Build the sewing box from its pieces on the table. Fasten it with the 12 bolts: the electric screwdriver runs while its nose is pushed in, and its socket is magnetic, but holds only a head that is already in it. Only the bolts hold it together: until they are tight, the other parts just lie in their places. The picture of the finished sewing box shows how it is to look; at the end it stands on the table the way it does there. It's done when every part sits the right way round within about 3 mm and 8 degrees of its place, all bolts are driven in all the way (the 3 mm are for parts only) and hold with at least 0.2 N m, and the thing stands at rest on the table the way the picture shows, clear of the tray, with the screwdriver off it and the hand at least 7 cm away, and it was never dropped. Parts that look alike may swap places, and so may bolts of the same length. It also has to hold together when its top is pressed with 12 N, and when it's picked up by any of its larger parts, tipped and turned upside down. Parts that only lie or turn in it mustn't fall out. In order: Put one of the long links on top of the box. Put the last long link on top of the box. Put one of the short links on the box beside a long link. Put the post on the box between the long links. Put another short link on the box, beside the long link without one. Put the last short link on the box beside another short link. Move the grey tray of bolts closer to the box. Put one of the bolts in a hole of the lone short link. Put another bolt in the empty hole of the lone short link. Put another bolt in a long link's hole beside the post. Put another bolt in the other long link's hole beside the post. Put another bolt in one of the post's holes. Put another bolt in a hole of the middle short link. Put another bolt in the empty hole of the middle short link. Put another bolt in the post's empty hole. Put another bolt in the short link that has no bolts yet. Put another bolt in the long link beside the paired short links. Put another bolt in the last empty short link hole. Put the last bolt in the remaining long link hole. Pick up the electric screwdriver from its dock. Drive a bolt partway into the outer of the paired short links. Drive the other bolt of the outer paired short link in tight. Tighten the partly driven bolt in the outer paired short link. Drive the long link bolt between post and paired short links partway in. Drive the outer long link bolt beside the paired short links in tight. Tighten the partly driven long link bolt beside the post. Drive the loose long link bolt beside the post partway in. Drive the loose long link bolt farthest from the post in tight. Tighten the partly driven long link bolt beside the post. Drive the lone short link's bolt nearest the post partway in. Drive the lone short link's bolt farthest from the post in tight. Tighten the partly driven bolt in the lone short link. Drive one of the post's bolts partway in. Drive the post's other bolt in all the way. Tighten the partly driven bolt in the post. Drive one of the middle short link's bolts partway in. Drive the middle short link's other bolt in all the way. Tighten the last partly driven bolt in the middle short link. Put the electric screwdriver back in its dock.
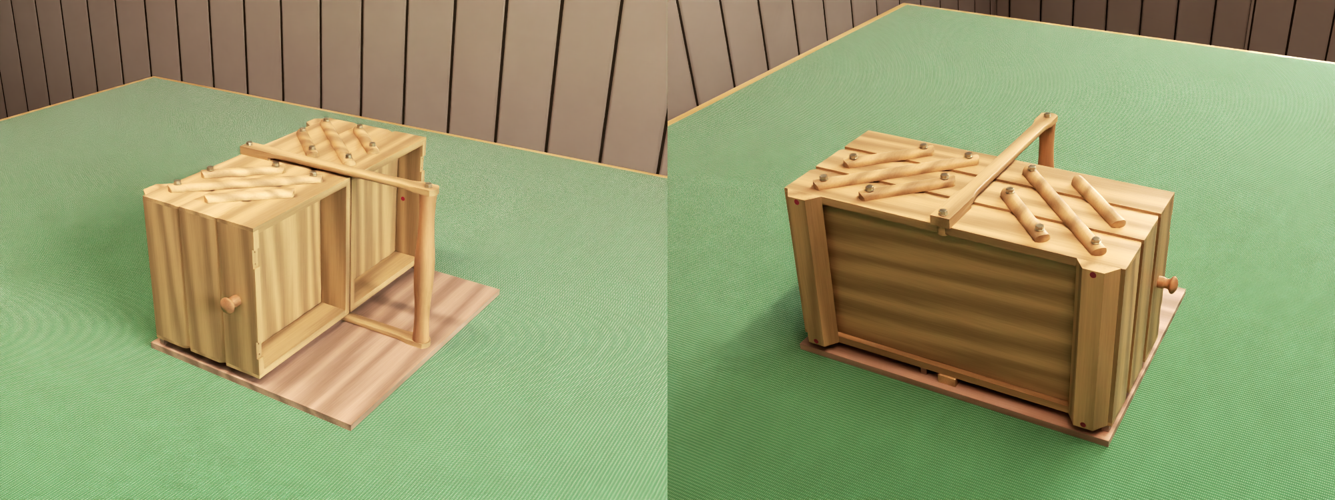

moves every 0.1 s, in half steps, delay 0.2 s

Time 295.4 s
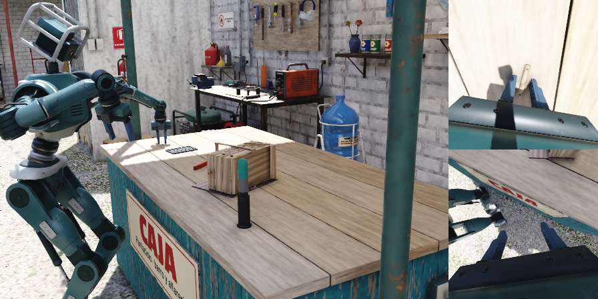C514 R408584637515594531591500458070e338559591 L404650904500600501598500519018e356561857

hold
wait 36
L500490500
L502476496
L508456482
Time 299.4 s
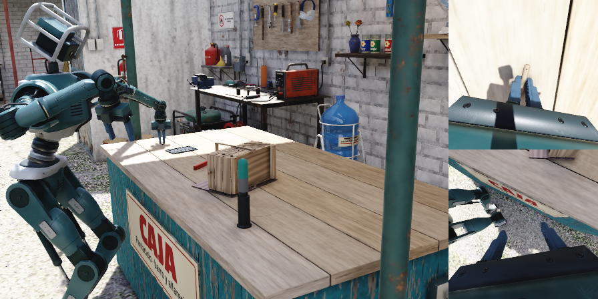C514 R408584637515594531591500458070e338559591 L404649904500600501598500519010e355561857

L515446466
L528450441500502500500
L537462420
L546470407500502500500
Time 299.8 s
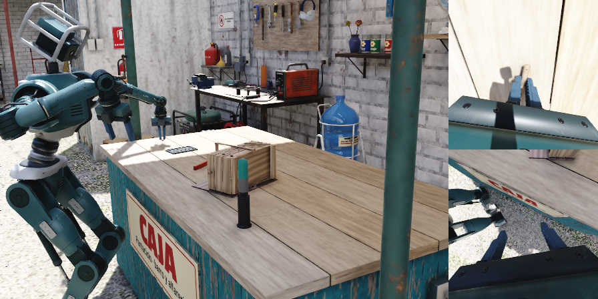C514 R408584637515594531591500458070e338559591 L406640899500600501598500519010e347559858

L546474404498502501500
L545476405497504500500
L546476407
L545476408500502500500
